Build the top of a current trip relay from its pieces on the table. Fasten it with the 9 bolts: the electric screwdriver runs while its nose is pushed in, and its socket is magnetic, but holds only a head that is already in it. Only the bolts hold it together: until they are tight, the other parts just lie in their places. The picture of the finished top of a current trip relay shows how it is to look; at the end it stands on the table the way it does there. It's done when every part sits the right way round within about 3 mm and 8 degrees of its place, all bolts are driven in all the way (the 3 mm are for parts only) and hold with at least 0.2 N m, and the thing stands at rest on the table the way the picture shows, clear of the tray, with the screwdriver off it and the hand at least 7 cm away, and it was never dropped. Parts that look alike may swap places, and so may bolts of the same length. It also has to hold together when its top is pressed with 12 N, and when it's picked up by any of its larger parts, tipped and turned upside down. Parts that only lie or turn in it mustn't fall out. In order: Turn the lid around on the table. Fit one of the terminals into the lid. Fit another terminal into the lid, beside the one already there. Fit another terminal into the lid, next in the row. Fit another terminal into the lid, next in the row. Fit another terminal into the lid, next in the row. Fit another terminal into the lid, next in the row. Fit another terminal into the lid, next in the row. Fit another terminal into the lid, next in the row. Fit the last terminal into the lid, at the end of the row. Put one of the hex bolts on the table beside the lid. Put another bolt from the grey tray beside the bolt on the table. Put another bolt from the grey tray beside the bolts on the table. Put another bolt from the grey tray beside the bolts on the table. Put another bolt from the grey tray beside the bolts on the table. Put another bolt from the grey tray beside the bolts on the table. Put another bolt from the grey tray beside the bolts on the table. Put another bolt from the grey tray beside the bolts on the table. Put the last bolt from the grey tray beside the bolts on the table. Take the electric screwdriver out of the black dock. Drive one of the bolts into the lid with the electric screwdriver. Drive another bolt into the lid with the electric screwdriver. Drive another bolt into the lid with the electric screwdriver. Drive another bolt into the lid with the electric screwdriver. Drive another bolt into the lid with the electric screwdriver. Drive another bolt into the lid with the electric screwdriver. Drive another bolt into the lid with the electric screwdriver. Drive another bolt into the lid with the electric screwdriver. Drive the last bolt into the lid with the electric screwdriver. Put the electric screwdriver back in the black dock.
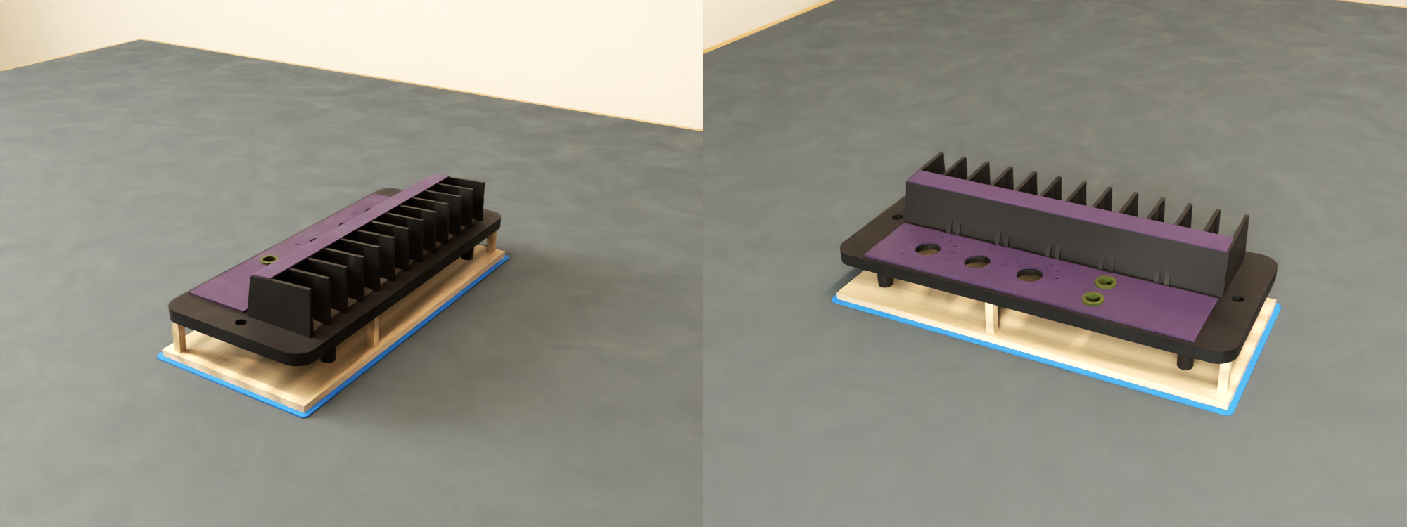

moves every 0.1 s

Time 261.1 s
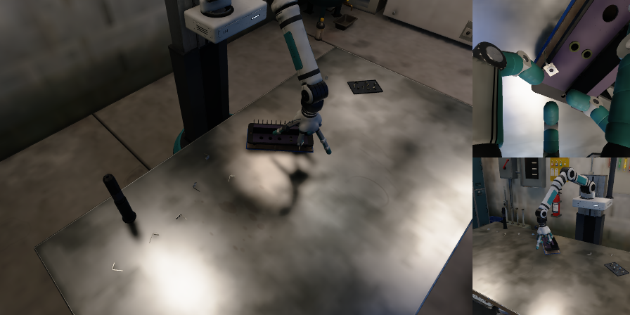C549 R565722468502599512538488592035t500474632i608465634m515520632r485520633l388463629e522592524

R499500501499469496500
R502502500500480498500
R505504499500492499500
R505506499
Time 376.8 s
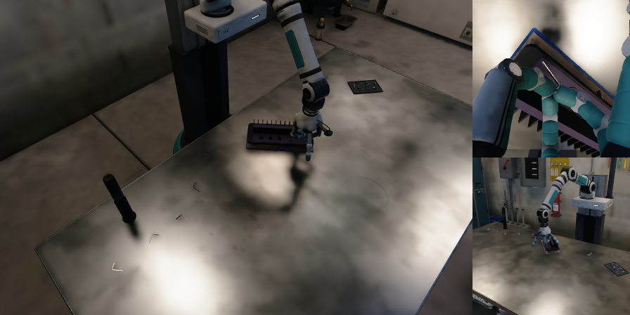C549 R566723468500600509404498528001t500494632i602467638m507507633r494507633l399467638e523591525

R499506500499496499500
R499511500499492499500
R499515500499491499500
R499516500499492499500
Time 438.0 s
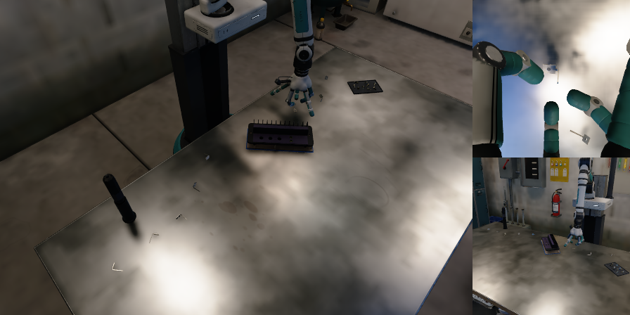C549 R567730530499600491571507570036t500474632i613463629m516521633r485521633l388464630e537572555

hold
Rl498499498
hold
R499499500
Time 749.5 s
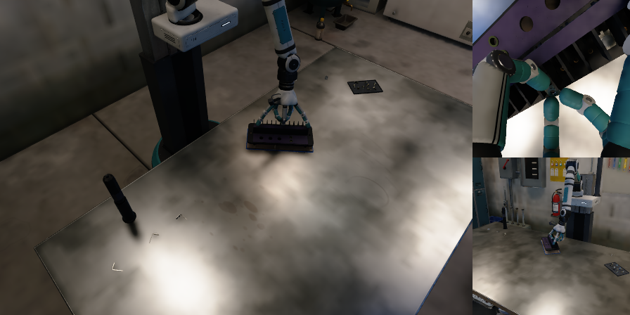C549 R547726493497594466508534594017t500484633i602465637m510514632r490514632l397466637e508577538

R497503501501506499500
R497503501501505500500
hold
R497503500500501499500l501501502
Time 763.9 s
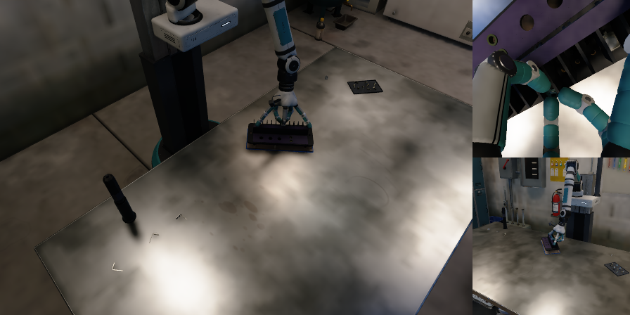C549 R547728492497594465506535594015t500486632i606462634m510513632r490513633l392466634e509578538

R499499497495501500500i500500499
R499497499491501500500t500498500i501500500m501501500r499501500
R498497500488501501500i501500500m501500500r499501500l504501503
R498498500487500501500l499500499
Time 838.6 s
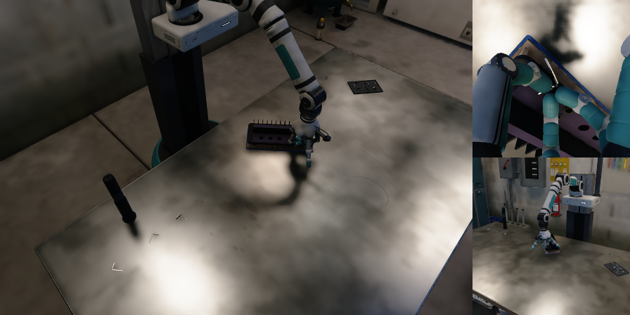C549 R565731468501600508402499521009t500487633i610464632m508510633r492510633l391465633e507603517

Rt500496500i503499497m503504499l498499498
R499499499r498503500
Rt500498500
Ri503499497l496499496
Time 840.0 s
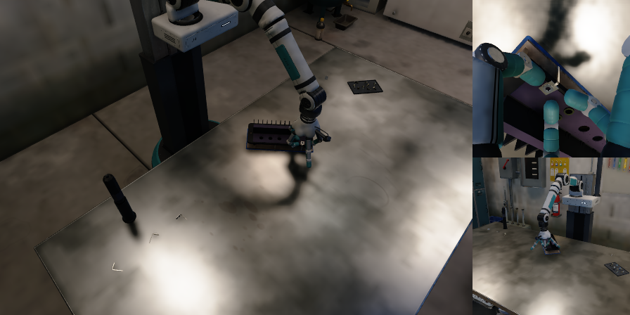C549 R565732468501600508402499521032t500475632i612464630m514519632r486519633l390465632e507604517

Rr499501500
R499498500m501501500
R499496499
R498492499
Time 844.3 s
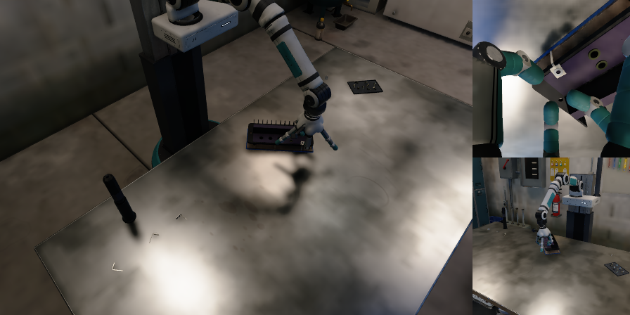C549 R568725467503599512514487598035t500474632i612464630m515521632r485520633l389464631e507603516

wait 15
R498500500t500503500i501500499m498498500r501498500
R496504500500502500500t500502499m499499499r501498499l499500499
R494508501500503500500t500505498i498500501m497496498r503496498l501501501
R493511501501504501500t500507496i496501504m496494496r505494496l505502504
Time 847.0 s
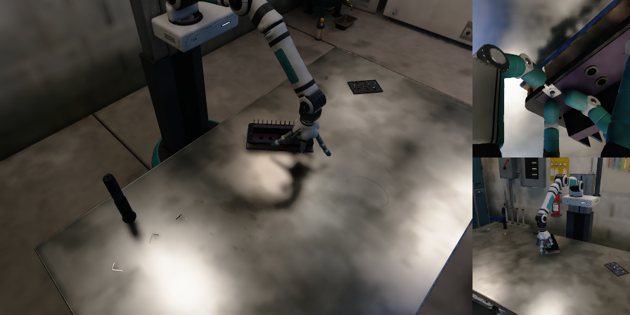C549 R565732468502599513521487597028t500478632i613463629m513518632r487518632l392465634e507607515

Rt500505500
Rt500505500m498497501r502497501
Rt500504500m498497501r502497501
Rt500500499m500500501r500500501
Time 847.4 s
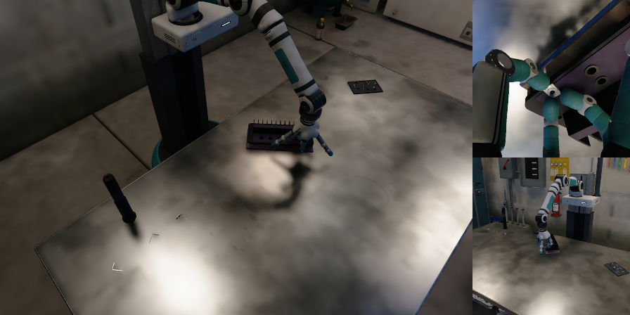C549 R566732468502599513521487597019t500483633i613463629m510514632r489514632l387463629e507606515

Rt500503498i499500501m499498499r502498499l501500501
Ri497501503l503501503
Ri496501504l504501504
R498501500m498498499
Ri497501503l503501502
Rl502501502
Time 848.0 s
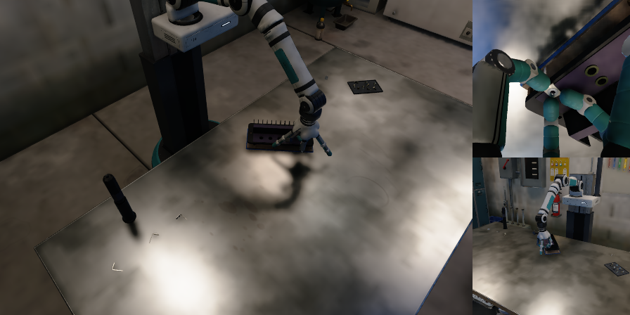C549 R566732468502599513521487597018t500484632i609464633m510514632r490514632l392465633e507607515

Rl502501502
R498501500502500499500l504501503
R499501500504500498500l501500501
R499502500506500498500
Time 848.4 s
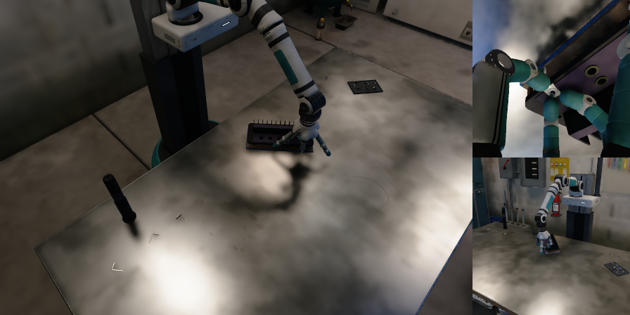C549 R566732468504599516521484597018t500484632i607465635m510514632r490514632l395466636e506607515

R498501500506499499500l500500499
R498501500504500499500l499500499
hold
Rl502501502
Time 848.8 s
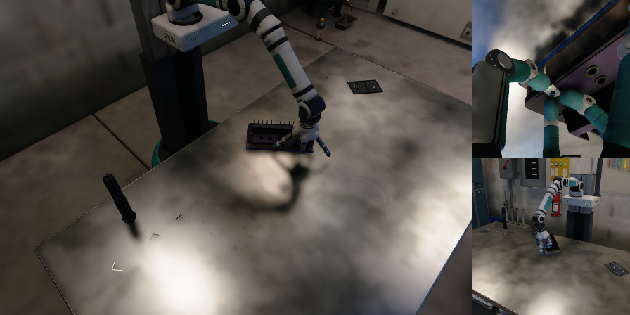C549 R566732468505598521520478595018t500484632i607465635m510515632r489514632l394466635e505610513

R498500500
R498499500l503501502
Rl501500500
hold
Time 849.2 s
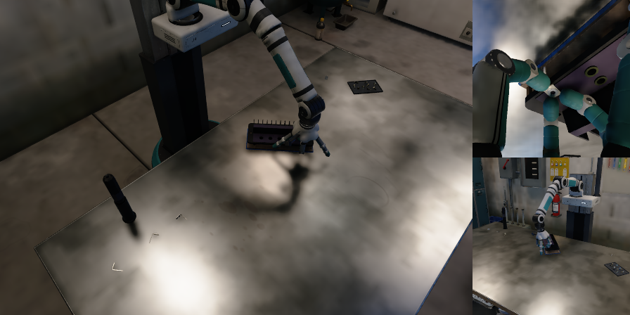C549 R565732468505598521520478595018t500484632i607465635m510515632r489514632l397466637e505610513

Rl501500500
hold
Rr502498498l501500501
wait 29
R499498500
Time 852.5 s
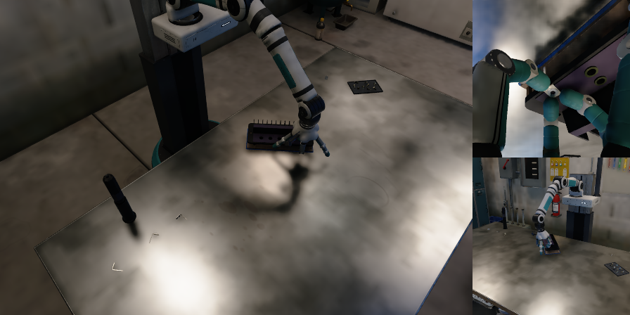C549 R565732468505598521520478595018t500484632i607465635m510514632r489514632l397466637e505610513

R499497500
R499495499
R499489498
R499483498
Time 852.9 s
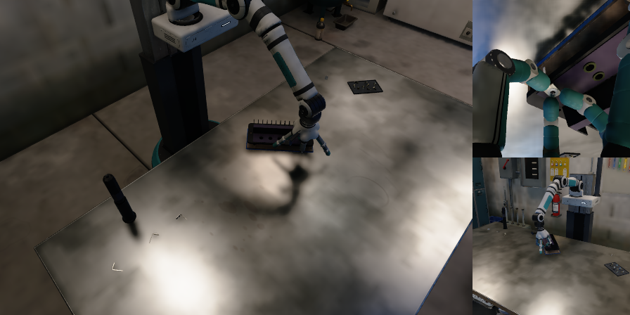C549 R565729467505598521520478595018t500484632i607465635m510514632r489514632l397466637e505609513

R497476500
R495471504498499501500
R491471511492498502500
R486474519486497502500
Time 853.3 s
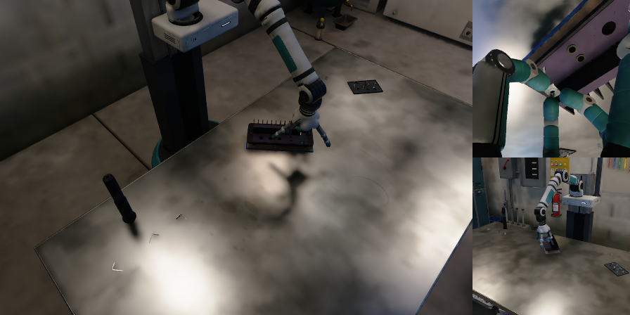C549 R563718470503599514519486597018t500484632i607465635m510514632r489514632l397466637e504596516

R479479525484496503500
R474484529484496503500
R472492530484496503500
R473497531485496503500
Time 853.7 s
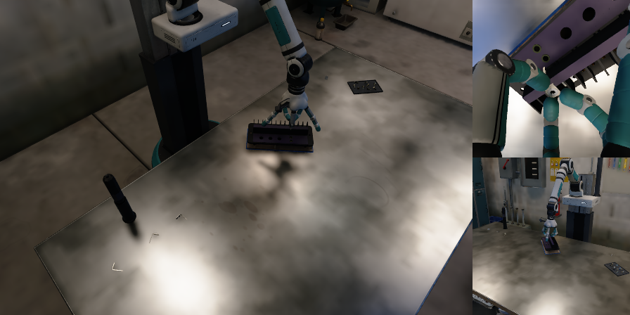C549 R552713481500599490513510599018t500484632i607465635m510514632r489514632l397466637e500576529

R480503532486497503500
R488507533486497503500
R495511530488497502500
R499514524491498502500
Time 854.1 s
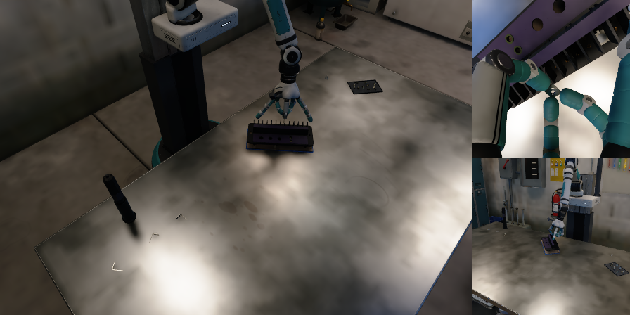C549 R548717493498596471508529595018t500484632i607465635m510514632r490514632l397466637e502570539

R500516513495499501500
R500515504
R498511499
R498506498
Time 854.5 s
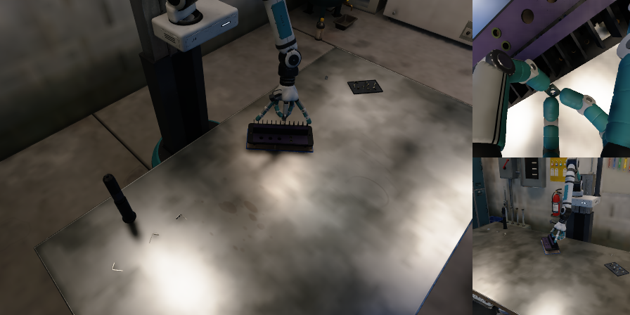C549 R548723495497595469507531595018t500484632i607465635m510514632r490514632l397466637e506574540

R498502499
hold
hold
Rm498498498
hold
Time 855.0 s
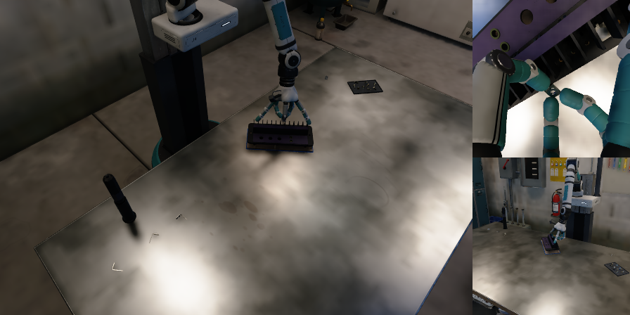C549 R548723495498595469507531595018t500484632i607465635m510514632r490514632l397466637e507574539

hold
hold
hold
Rr502499499
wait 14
Rt500503498
hold
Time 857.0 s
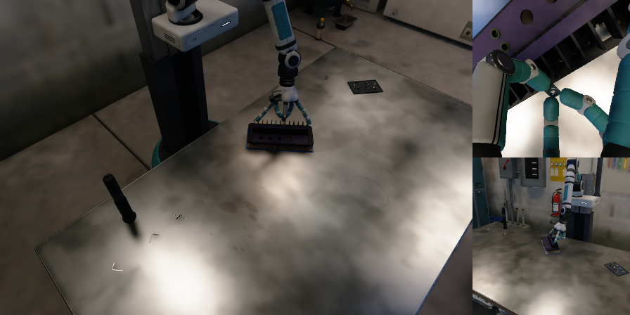C549 R548723495498595469507531595018t500484632i607465635m510514632r490514632l397466637e507574539

hold
hold
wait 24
R498500497500500501500i499500500
R498500495501501501500l502501501
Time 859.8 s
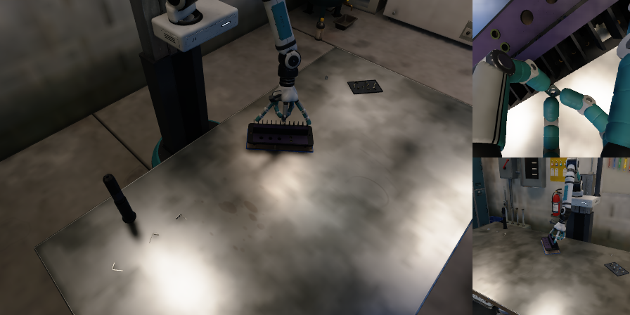C549 R548723494497595469507532595018t500484632i606465635m510514632r490514632l397466637e507574539

R498501496i499500501l504502502
R498502498i500501500l505502503
R499503499t500502498i501500499l504502503
R499503499r501499499
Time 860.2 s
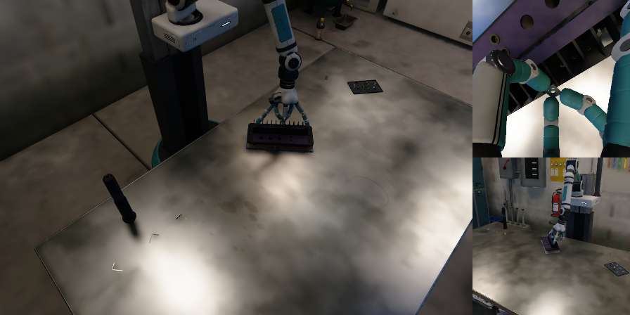C549 R547724493496595470508531595018t500484632i603467638m510514632r490514632l401468640e507576538

R498503499r501499500l501500501
R498503499t500502499
R498503499i505498496m499498499l500500499
R498504499t500501499
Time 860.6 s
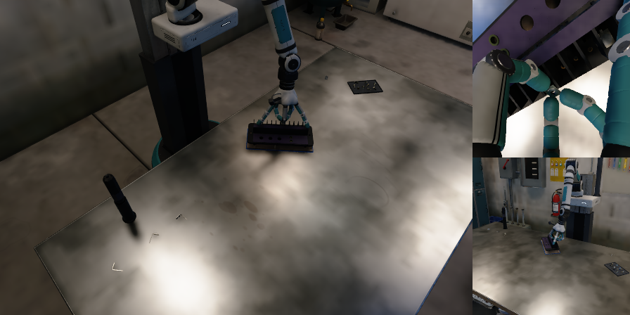C549 R547725493497595469508531595018t500484632i600468640m510515632r490514633l401468640e507576537

R498503500i505498496l499500500
Rl499500500
hold
Rr501500499
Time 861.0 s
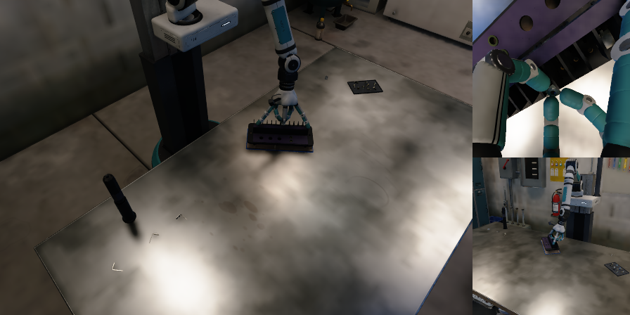C549 R547726493497595469508531595018t500484632i602466638m510514632r490514633l399466638e508577537

Ri504500497
hold
Rl500501500
Rm498499499
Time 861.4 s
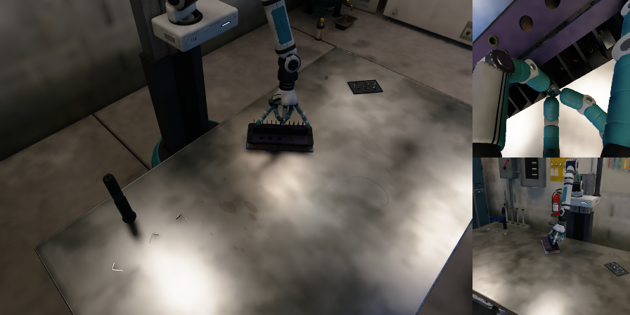C549 R547726493497595469508531595018t500484632i603466637m510514632r490514632l398466638e508577537

hold
hold
R499501501t500501500
R499503502
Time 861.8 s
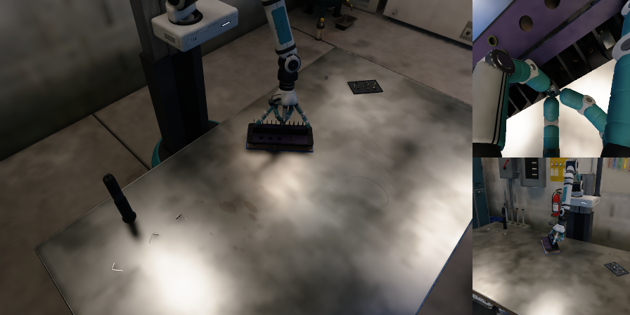C549 R547726493497595469508531595018t500484632i604466637m510514633r490514632l398466637e508577537

R499503501500499501500
R498503501500496501500
R498504501501494501500
R499503501501494501500
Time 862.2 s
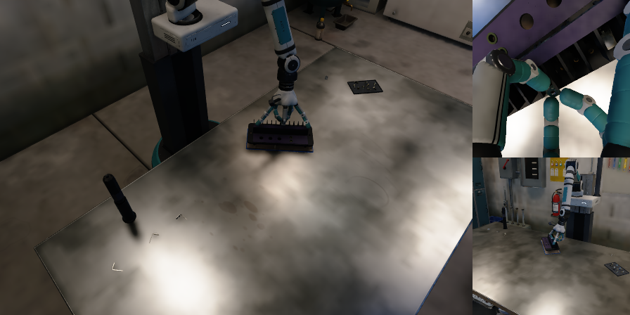C549 R547727493498595468504532595018t500484632i605466636m510514633r490514632l398462636e508577537

R499503501501494500500
Rr501499499
R498502501501500501500
R498503501501504501500
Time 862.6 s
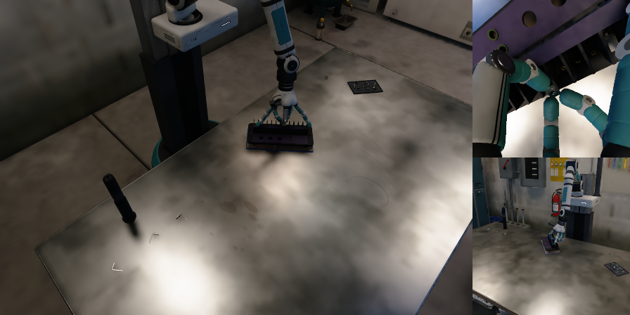C549 R547727493499595469501531595018t500484632i606466635m510515632r489514633l395464635e508577537

R498503501501506500500
R497502501501508500500m499498498l504502503
R497501501501509500500
R496501500500508500500l504501503
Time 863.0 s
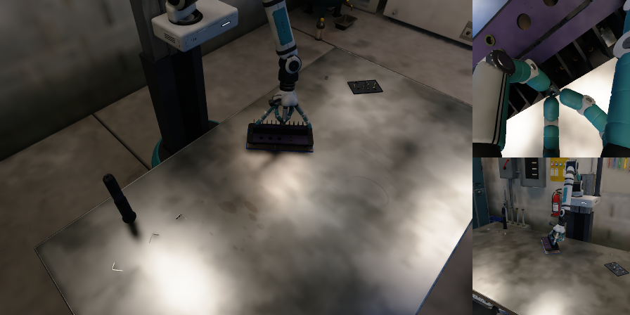C549 R547727493496595469509531595018t500484632i605463635m510515632r490514632l393466634e508578537

R496501500500507500500
hold
R497502501501501500500r500499500
R497502501501496500500
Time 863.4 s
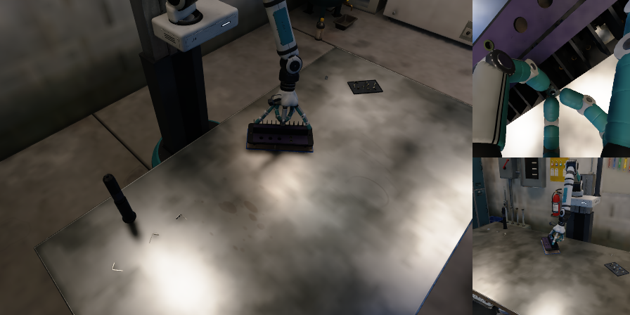C549 R547727493494595469515532594018t500484632i606465635m510514632r490514632l393466634e509578537

R498501501501494500500
R498501500501494500500m499499499
hold
R498501500501497500500
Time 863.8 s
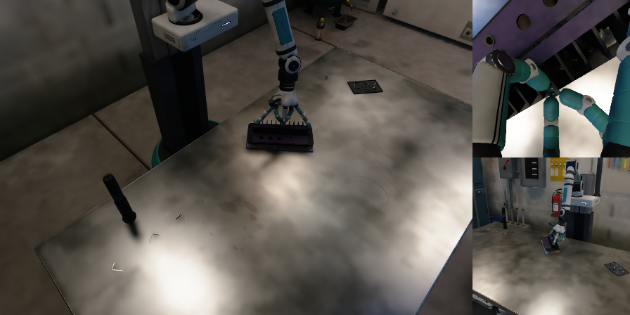C549 R547727493496595469509531595018t500484632i607468635m510514632r490514632l394464634e508578537

Ri499497500
hold
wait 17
Rt500502498
hold
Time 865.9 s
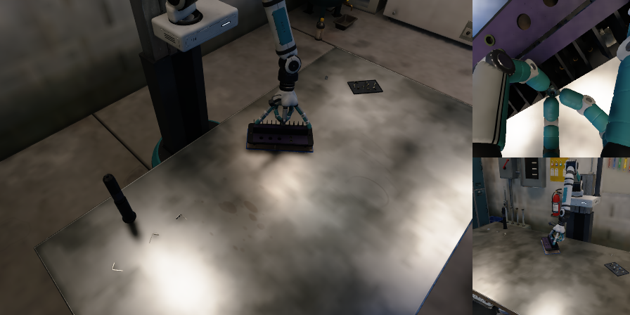C549 R547727493496595469508531595018t500484632i607468635m510514632r489514632l393464634e508578537

hold
Rt500501499
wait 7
Rm500499499
hold
hold
Rr500498499
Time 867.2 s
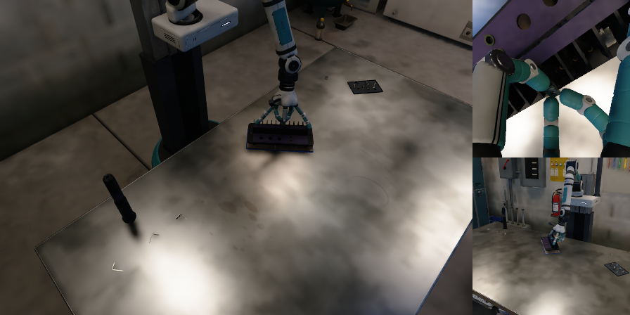C549 R547727493496595469508531595018t500484632i607468635m510514632r490514632l393464634e508578537

hold
hold
Rm500499500
hold
